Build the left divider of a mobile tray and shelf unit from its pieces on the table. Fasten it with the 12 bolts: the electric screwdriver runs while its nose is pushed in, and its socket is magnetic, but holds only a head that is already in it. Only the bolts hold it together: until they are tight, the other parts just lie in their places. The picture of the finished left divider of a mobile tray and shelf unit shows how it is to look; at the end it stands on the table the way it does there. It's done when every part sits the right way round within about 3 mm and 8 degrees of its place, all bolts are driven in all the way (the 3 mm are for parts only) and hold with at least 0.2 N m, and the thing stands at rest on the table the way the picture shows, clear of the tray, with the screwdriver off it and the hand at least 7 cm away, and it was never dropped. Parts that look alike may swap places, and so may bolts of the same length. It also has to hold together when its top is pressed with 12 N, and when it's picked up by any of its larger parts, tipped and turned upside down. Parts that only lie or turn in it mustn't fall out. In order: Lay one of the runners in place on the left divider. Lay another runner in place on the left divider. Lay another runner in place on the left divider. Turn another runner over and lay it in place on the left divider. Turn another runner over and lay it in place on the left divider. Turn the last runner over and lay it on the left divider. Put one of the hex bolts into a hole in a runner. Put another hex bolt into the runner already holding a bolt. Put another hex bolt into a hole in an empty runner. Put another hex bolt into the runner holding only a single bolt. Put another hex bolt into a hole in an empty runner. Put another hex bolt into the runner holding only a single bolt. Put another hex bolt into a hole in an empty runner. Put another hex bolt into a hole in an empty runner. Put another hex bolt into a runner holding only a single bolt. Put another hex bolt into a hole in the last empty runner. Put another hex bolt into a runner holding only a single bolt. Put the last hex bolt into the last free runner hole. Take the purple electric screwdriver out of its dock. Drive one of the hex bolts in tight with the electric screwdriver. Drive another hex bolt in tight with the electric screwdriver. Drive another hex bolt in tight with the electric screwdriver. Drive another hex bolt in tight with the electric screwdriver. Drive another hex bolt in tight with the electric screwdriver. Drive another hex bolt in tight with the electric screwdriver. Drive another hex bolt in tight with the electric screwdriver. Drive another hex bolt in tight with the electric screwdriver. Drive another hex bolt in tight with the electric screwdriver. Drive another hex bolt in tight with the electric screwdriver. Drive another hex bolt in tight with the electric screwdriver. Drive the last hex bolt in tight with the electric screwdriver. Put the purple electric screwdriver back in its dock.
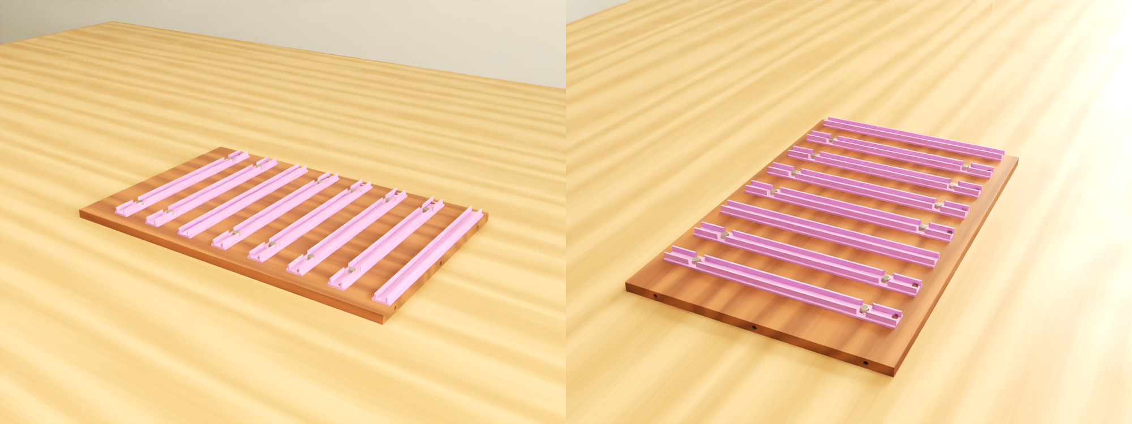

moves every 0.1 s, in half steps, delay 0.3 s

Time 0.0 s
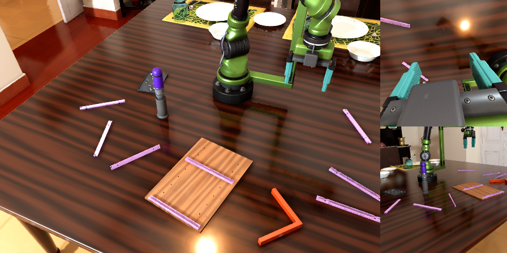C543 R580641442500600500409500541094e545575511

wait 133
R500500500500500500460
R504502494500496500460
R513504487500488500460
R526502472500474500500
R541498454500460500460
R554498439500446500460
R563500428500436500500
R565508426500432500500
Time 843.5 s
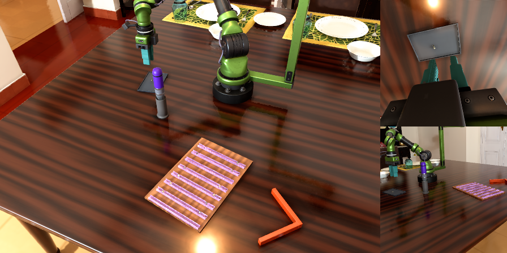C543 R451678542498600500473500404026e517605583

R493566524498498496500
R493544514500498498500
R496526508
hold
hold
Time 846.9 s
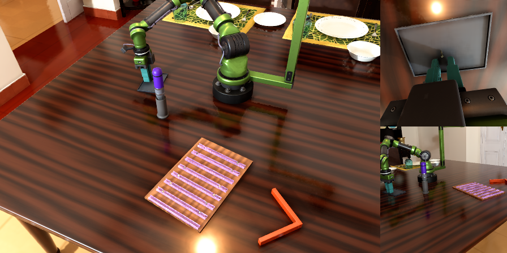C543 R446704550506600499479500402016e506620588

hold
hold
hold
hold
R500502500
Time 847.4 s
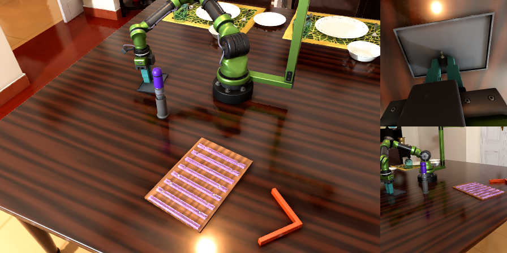C543 R446705550505600499478500402017e506621589

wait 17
R502500498
R504498498500500498493
hold
R500498500500500500500
hold
hold
hold
hold
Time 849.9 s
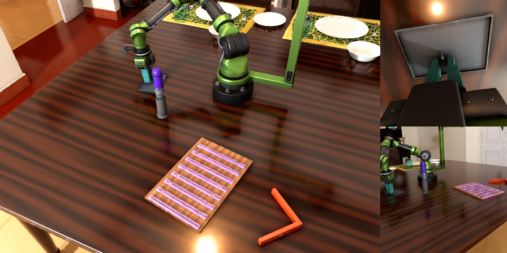C543 R447704550506600499478500402014e506621588

hold
hold
hold
hold
hold
hold
hold
hold
hold
hold
hold
hold
R498500500
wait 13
R500500502
hold
hold
hold
hold
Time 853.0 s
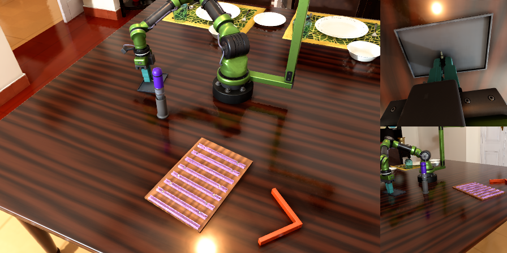C543 R447704550506600499479500402009e506621588

hold
hold
hold
hold
hold
hold
hold
hold
R500502500
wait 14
R500498500
hold
hold
hold
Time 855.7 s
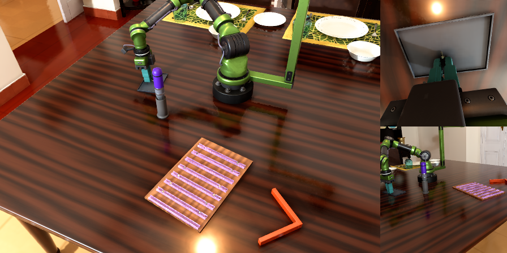C543 R446705550506600499478500402009e506621588

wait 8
R500500500500500500497
hold
hold
R500500500500500500509
hold
R500500500500500500497
hold
R500500500500500500497
hold
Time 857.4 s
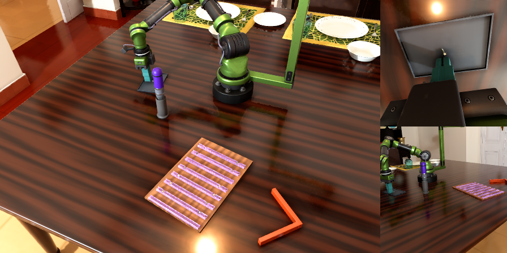C543 R446704550506600499478500402002e506621588

hold
hold
hold
hold
hold
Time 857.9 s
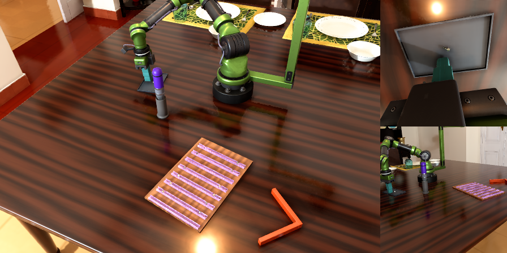C543 R446704550506600499478500402000e506621588

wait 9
R500500500500500500511
hold
hold
R500494500
R500488500500500500517
R498486500
R496486502
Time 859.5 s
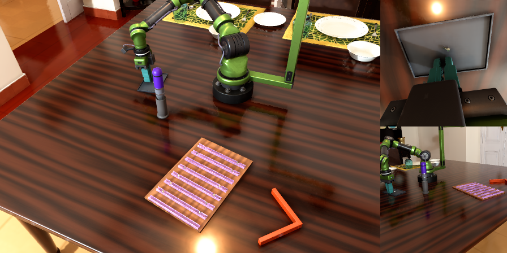C543 R447704550506600499478500402011e506621588

R496488502
hold
hold
hold
hold
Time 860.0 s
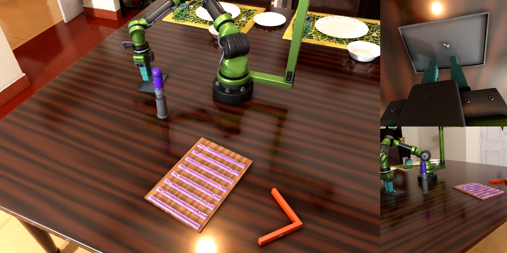C543 R446701551506600499478500402026e507619588

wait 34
R500498500500502500500
R502496500500508500500
R502492500500520500500
R504488500500536500500
R504484502500554500500
R506484502500568500500e518500507
R506486502500576500500
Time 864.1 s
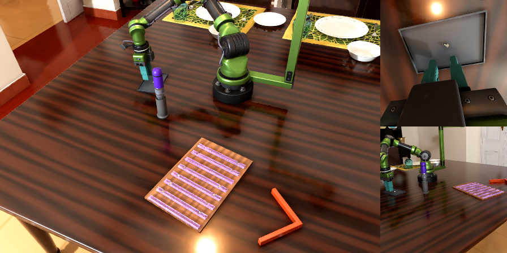C543 R446700551506600498472500404026e507618588

R506490502500580500500
R506492502500582500500
R506494500500582500500
R506496498500582500500e516502507
R506496498500580500500
